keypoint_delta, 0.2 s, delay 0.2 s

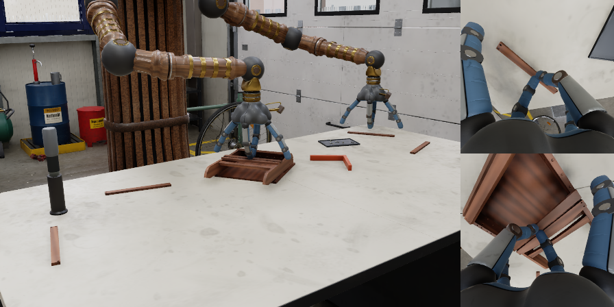R 65 435 1572, -1 100 0, -38 0 -92, 0, tips 0 -9 179, 126 0 171, 0 9 179, -127 0 172. L 617 454 2099, 0 100 0, -44 0 -90, 0, tips 0 9 179, 126 0 172, 0 -6 179, -126 0 171. Base. Camera 1266, 0 27 96, 100 2 0

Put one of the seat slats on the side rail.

R500502500500500500500500500t500502498i507500496m500497498r493500495 L500500500498500496502500505t500495498i500500500m500507496r500500500
